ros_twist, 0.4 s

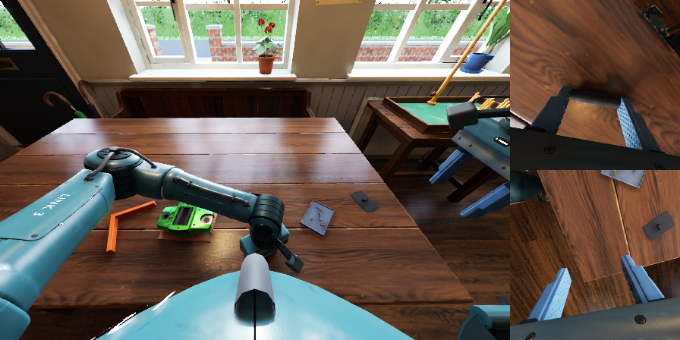R 300 -349 284, 0 1 -100, 100 -7 0, 63. L 292 -22 19, -1 0 -100, -49 87 1, 59. Base. Head 0 43. Camera 112 0 516, 73 0 -68, 0 -100 0

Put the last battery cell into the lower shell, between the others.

right_twist: {linear: {x: 0.000, y: 0.000, z: 0.000}, angular: {x: 0.00, y: 0.00, z: 0.00}}
right_gripper: {position: 0.063}
left_twist: {linear: {x: 0.003, y: 0.005, z: 0.080}, angular: {x: 0.00, y: 0.00, z: 0.07}}
left_gripper: {position: 0.049}
cmd_vel: {linear: {x: 0.000, y: 0.000}, angular: {z: 0.000}}
head: {pan: 0.00, tilt: 0.00}
